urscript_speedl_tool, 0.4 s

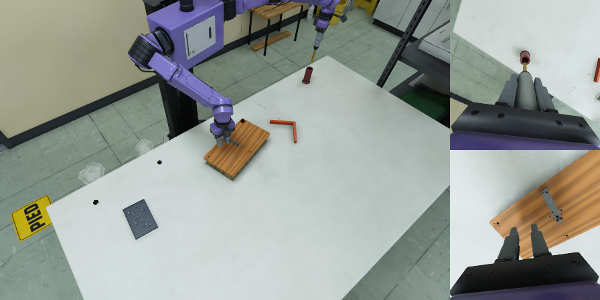R -6 970 787, 0 100 0, 87 0 50, 26. L 491 819 1348, 0 100 0, -46 0 -89, 32. Base. Camera 1088, 0 79 61, 100 0 0

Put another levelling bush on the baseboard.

speedl(in_tool([0.018, -0.094, 0.000, 0.01, 0.00, 0.18]), a=5) # right
rq_move(185) # right
speedl(in_tool([0.056, 0.107, -0.001, 0.00, -0.01, 0.16]), a=5) # left
rq_move(255) # left
set_base([0.000, 0.000, -0.267])
